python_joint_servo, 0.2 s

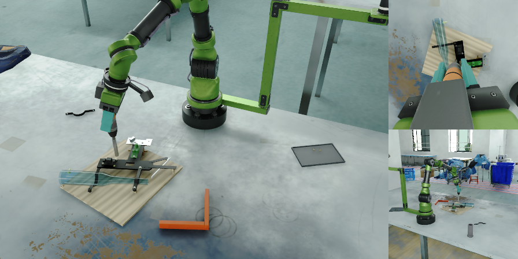R joints -10 13 -23 102 -29 66 45, 407 -123 204, 11 -28 -95, -94 -35 -1, 35. Camera 1054 430 787, -73 -33 -60, -41 91 0
arm.servo_j([-0.181, 0.227, -0.395, 1.780, -0.514, 1.155, 0.793])
arm.gripper.move(0.035)

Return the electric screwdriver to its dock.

arm.servo_j([-0.114, 0.165, -0.440, 1.831, -0.516, 1.146, 0.727])
arm.gripper.move(0.025)
